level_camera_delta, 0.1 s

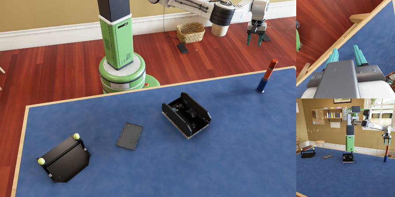R 636 863 1198, 13 99 -11, 93 -16 -33, 50. Base. Camera 1819, 0 75 66, 100 0 0

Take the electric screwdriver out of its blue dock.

R506485465506531500500
